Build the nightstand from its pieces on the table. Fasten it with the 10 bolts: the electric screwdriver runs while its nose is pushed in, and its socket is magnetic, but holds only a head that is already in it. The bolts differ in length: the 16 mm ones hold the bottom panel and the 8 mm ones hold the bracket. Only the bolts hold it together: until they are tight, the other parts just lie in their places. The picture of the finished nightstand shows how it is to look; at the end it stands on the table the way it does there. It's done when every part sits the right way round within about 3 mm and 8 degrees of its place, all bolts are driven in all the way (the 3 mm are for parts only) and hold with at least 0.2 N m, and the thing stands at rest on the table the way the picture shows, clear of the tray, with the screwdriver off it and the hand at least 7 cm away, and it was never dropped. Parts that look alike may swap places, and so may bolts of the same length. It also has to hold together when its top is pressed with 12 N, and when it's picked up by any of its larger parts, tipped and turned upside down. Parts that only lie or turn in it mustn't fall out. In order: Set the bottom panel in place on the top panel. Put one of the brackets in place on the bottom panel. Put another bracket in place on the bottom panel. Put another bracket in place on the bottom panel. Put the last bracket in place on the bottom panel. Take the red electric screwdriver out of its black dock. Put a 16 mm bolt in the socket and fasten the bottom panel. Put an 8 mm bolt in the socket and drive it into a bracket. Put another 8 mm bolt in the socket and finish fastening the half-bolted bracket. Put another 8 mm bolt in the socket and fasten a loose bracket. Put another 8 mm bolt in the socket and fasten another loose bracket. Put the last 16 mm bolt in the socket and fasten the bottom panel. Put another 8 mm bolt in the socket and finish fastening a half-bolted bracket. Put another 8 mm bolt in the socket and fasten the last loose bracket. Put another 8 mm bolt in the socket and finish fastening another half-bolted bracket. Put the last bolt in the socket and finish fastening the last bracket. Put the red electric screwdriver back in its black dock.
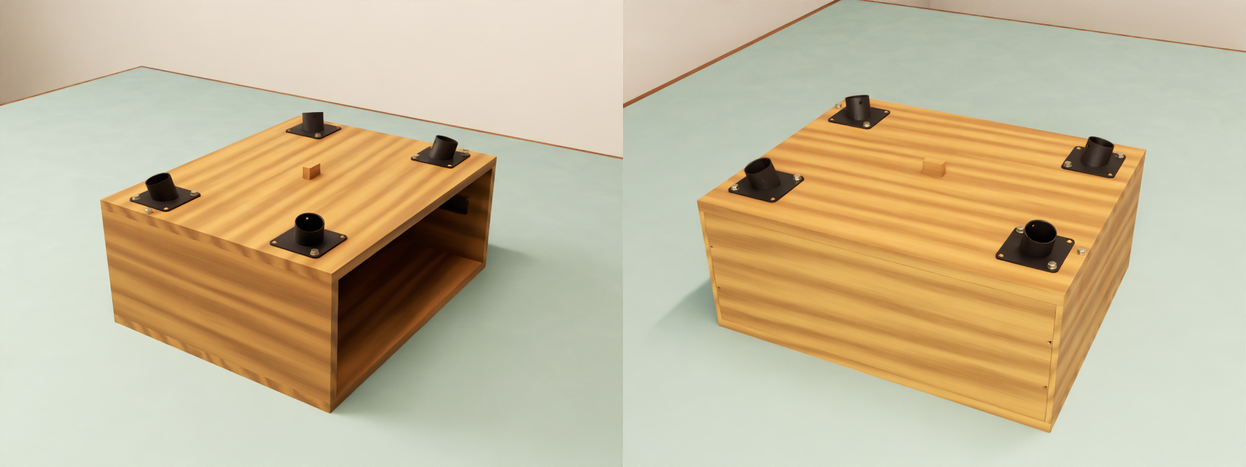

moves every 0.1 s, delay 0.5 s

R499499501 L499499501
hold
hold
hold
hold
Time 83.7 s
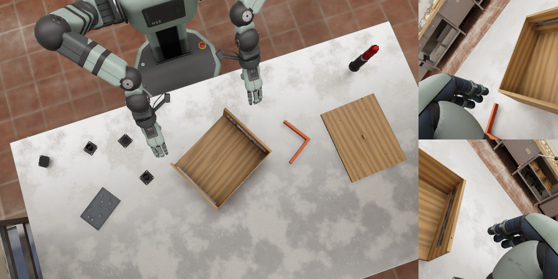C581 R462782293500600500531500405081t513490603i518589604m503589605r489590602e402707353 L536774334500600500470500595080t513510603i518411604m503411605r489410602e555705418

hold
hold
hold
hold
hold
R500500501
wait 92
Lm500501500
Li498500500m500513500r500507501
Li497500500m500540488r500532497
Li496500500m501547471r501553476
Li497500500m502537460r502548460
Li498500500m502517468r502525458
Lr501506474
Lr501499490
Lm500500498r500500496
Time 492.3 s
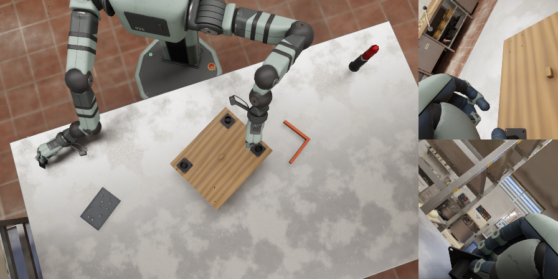C581 R334842282438568461443427463000t513534604i519544605m505544605r492534550e393776345 L538791295500600499508501600015t514481591i514441592m506464562r492466555e576753371

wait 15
Li500500501
Lt500504506i500494507m499499508
Lt500514512i501483512m498490527
Lt499524513i504475511m499466540
Lt500525507i504479505m500455534
Lt499517501i505489501m501457517
Li503494499m502473503
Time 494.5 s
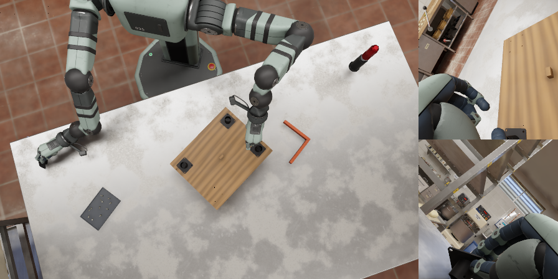C581 R334842282438568461443427463000t513534604i520543605m505544605r492536547e393776345 L538791295500600499508501600015t514481591i514441592m506464562r492466555e576753371

Lt499504499m501487500
hold
hold
hold
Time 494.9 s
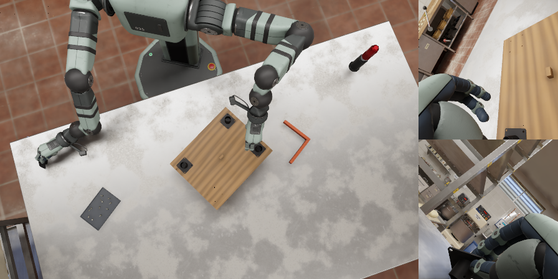C581 R334842282438568461443427463000t513534604i520543605m505544605r492536547e393776345 L538791295500600499508501600062t514502605i517416605m504438602r492466555e576753371

hold
hold
hold
hold
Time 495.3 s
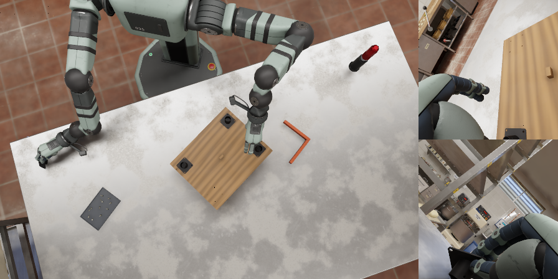C581 R334842282438568461443427463000t513534604i520543605m505544605r492536547e393776345 L538791295500600499508501600080t513511603i520411604m505410605r492466555e576753371

Ri499496499
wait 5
R499499502500501500500
hold
hold
hold
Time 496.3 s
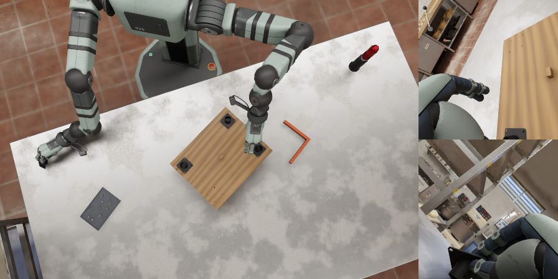C581 R334842282438568461443427463000t513534604i519543606m506544605r492536547e393776345 L538791295500600499508501600080t513511603i520411604m505410605r492466555e576753371

hold
hold
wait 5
Rt501508497
hold
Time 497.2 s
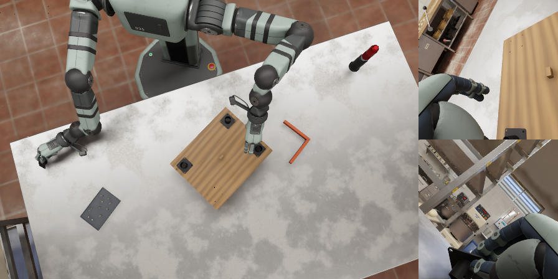C581 R334842282438568462442427463000t513534604i519543606m505544605r492536547e393776345 L538791295500600499508501600080t513511603i520411604m505410605r492466555e576753371

hold
Ri499496498 Lt500497501i500502501m500503500
R500499501 L497499501501498501500t500499500i500501500m500501500
R500497501 L494499500503495502500t500498501i500502501m500502500
R500492501 L487498499506490503500m500501500
R500486501 L481497497508484505500t500496501
R503479501500500498500 L474497495511478507500i500502500m500504500e474457476
R508474501500500496500 L470498494513475508500t500494501i500501500m500502500
R518473501499501491500 L468499494515473509500t500489502i500504501m500505500r500500498e461460471
R529476502500501487500 L469498495515472510500t500484502i500507502m500507501e458465474
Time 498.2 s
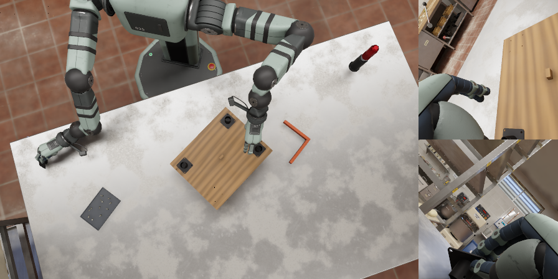C581 R334841282438568462442427463000t513534604i519543605m505544605r492536547e393776345 L537791294499600501505499600080t513509603i519413605m505412605r492466555e575750371

R539478503500502483500 L469497496514472510500t500484501i500508502m500507501r500500497e459473476
R545480503500502480500 L469498496514472509500t500486500i500507501m500507500e460479478
R548482502500502478500 L469498496514472509500t500493499i500504500r500500498e460483479
R547484501500502478500 L470498496514473509500t500494498i500504499m500505499r500500498
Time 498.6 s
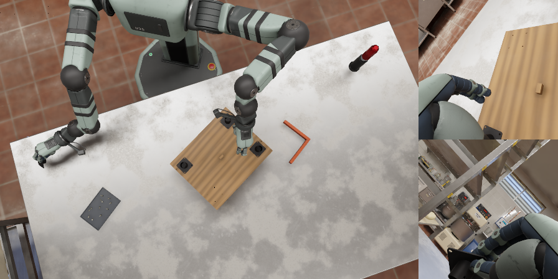C581 R336833282440570461440429463000t513534604i519543605m505544605r492536547e393766344 L526790293487598515476482596077t513505605i519415605m505415605r492466555e565733362

R547483501500503478500 L469498496514473509500t500495498i500505499m500505499r500500498e467496481
R547483502500503478500 L469498496515472510500t499508499i501496499m500501500r500500504
R546483502500502478500 L469498497515473509500i501494499m500502500
R547483502500502478500 L469498497514473509500t500509500i500497499m500502500e478506484
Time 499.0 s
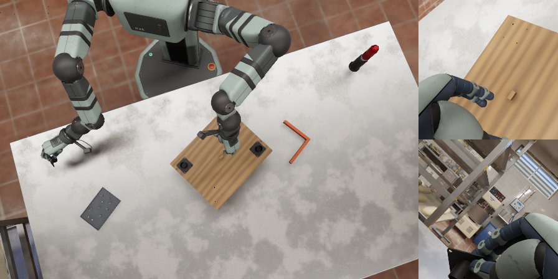C581 R352824283457582462424445465000t513534604i519543605m505544605r492536547e395747346 L512790291465590526445458572053t513488606i519423607m505422606r492466553e547720352

R547483502500502478500 L469499497514472509500t500502500i500505499m500505500
R546484503500502478500 L469499497515472510500t500498500i500509500
R546485503500502478500 L469499498515473510500t500496500i500510500m500505500
R547485503500502478500 L468499498514473509500t500496500i499500500m500501500
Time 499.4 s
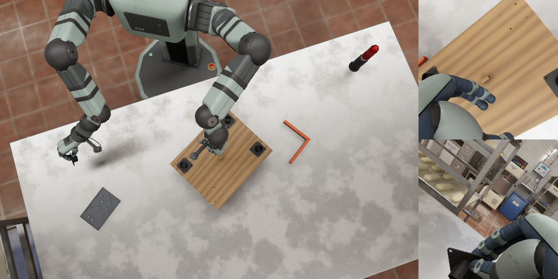C581 R374818283484591463409472469000t513534604i519543605m505544605r492536547e395733351 L498789288443578526430437534043t513483604i519427606m505427605r492466551e534718344

R547484502500502478500 L471499499513474508500t501490499i500501500m500504499r500500498
R547484501500501478500 L475498499512477507500t501485498i500503500m500507499
R547484502499502478500 L481498499509483506500t501485498i500506500m500508499r500500497
R546485503499502478500 L487499500506489504500t501485497i500509499m500509499
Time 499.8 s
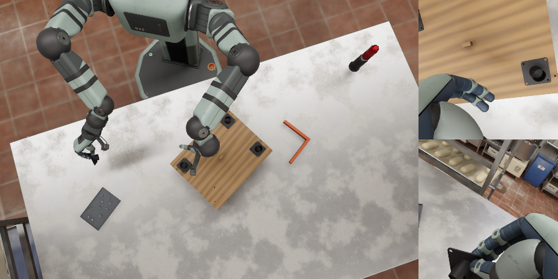C581 R395811283513592462404502472000t513534604i519543605m505544605r492536547e393726355 L484788286424564514435425490049t513491604i520428605m505431605r492466556e527722338

R544486503500502480500 L492499501503494502500t499508501i500503500m500499501r500500502
R539487502500501482500t501508498 Lt499512502m500496501
R530490502500501486500
R519494502500501491500
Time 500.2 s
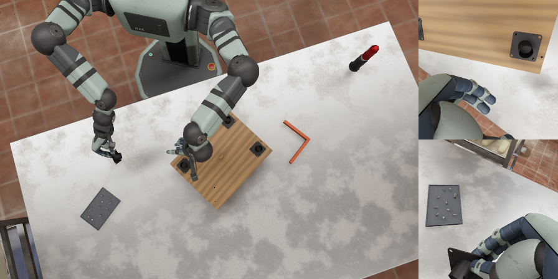C581 R417804283541583462409533474000t513534604i519543605m505544605r492536547e391723357 L472788285415553496454424454035t513481604i520431606m505435604r492466554e528729333

R509497502500500495500
R503498501
hold
hold
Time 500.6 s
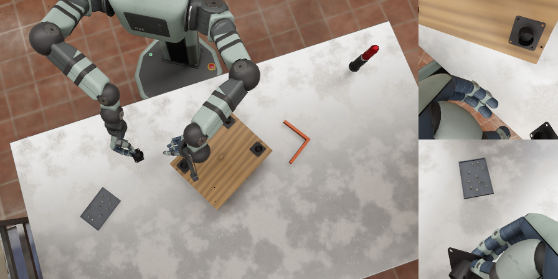C581 R436798284562567460422558476000t513534604i519543605m505544605r492536547e389724357 L468787284414550489463425445028t513478604i520437605m505439605r492466555e529732332

hold
hold
hold
B500499498
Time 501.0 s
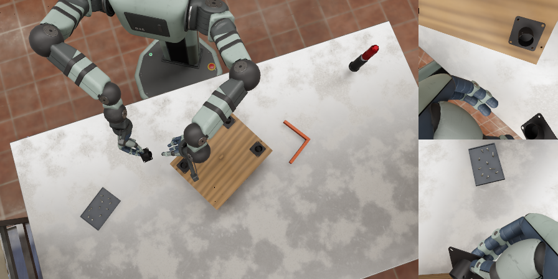C581 R442796284567562459427564477000t513534604i519543605m505544605r492536547e389725357 L468787284414550490463425445035t513484605i520437606m505437605r492466555e529732332

B503497487
B506492469
B509487452
B510484442
B511484440
B510485445
B508489457
